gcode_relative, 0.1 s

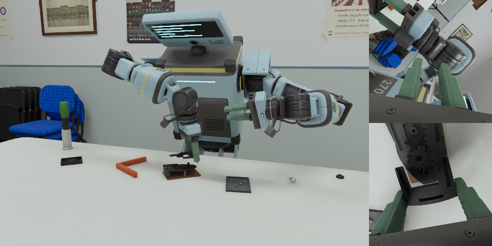R 428 67 69, -9 12 -99, -81 -58 1, 65. L 463 199 234, -8 -98 -15, 49 -18 85, 24. Base. Camera 1408 363 397, -93 -31 -20, -32 95 0

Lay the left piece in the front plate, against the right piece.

T1 G91 G1 X-0.1 Y1.6 Z-4.2 A0.0 B0.0 C0.0 S49.8
